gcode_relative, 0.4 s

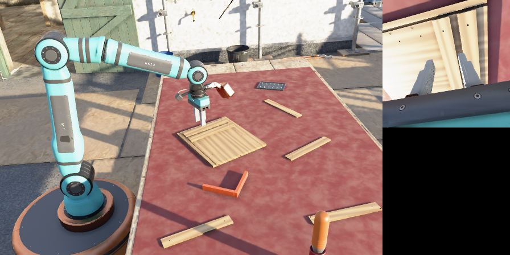R 634 86 92, 0 -1 -100, -49 87 -1, 40. Base. Camera 653 -1273 832, -4 87 -49, 100 0 -8

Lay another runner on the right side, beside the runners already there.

G91 G1 X-0.6 Y-0.6 Z1.2
